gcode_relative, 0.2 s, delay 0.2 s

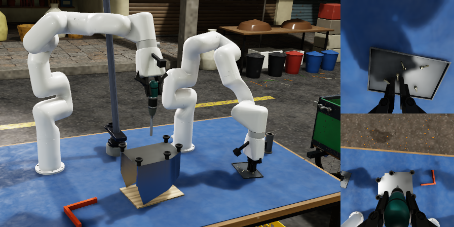R 412 1 441, 38 3 -93, 8 -100 0, 34. L 406 511 32, 0 0 -100, -100 1 0, 9. Camera 1766 -600 882, -84 42 -34, 43 90 5

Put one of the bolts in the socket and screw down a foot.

T1 G91 G1 X0.0 Y0.0 Z0.0 A0.0 B0.0 C0.0 S0.2
T2 G91 G1 X0.2 Y-0.2 Z-1.0 A0.0 B0.0 C0.0 S9.7
